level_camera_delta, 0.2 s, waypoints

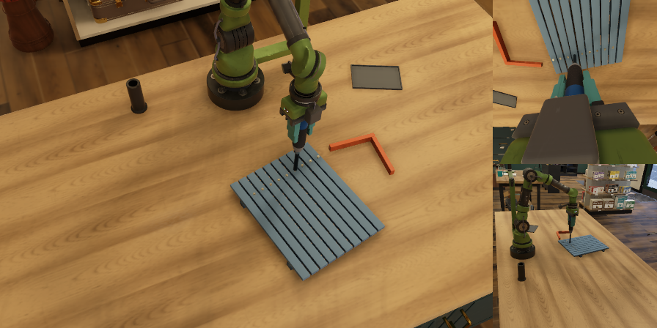R 122 982 782, 0 100 -1, -84 -1 -55, 32. Camera 1171, 0 82 57, 100 1 0

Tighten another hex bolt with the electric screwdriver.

R500503500500500500468
